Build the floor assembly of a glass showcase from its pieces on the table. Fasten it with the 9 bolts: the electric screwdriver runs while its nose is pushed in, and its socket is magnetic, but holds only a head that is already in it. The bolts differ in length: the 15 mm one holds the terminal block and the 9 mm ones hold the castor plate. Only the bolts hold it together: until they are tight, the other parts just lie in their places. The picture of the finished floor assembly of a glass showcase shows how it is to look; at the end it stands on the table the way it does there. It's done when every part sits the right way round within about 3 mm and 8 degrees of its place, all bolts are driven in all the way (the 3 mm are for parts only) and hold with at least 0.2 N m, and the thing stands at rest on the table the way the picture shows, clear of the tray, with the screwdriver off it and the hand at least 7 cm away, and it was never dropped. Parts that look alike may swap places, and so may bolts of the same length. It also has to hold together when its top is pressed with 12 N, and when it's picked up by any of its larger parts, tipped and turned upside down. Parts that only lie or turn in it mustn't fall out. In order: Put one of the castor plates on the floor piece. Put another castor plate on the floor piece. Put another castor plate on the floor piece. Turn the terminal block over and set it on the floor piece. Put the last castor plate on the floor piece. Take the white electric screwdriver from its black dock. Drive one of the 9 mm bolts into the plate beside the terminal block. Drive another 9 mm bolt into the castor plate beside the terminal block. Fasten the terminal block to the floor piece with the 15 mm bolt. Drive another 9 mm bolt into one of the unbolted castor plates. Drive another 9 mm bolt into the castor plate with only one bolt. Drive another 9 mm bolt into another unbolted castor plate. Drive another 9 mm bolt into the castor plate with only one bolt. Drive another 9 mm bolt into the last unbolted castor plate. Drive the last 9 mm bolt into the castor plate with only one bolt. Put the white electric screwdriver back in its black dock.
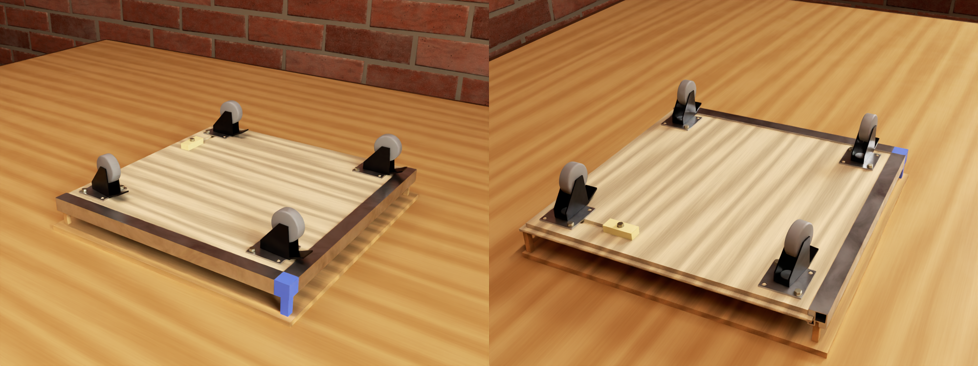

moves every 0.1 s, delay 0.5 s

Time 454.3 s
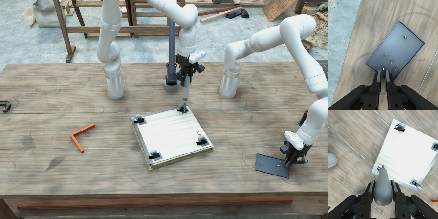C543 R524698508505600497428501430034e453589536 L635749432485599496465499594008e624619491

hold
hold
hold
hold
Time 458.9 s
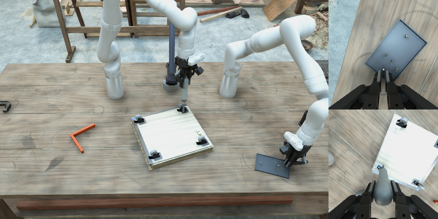C543 R524702510504600497428501430034e453589536 L636749432486599495465499594008e624619491

L494509498
R499500499 L496507499
R499500499 L499506499
R500500499 L500504500
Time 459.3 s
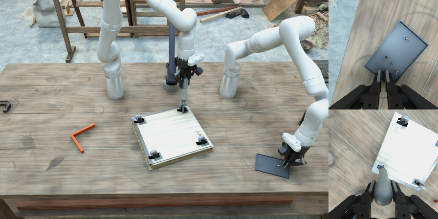C543 R523703511504600497428501430034e453589536 L633751431486599495465499594008e623620490

R501499499 L500503500
R502499500
R502499501
R501499502
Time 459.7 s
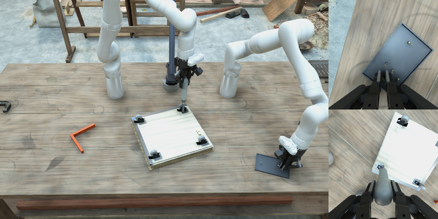C543 R523703510504600497428501430034e453589536 L631754430486599495465499594008e622621488

R499499502
hold
R498499500
R499499499501500500500
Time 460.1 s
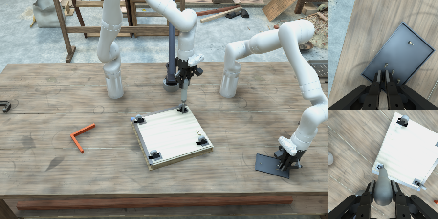C543 R523703510504600497428501430034e454589536 L631755430486599495465499594008e622622488

R500500499
hold
R501501500
hold
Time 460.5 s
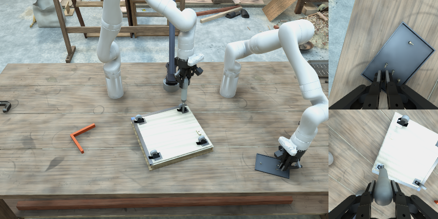C543 R523703511504600496428500430034e453589536 L631755430486599495465499594008e622622488

R500500500
hold
hold
hold
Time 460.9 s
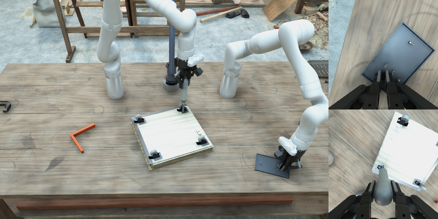C543 R523703511504600497428501430034e454589536 L631755430486599495465499594008e622622488

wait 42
R500500500
R501502500
R501505500
R500506500
R499508500
R499508500
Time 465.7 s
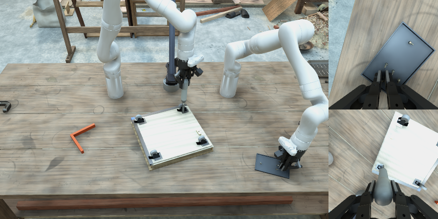C543 R523704511504600497428501430034e454589536 L631755430486599495465499594008e622622488

R499508500 L500501500500500500492
hold
hold
hold
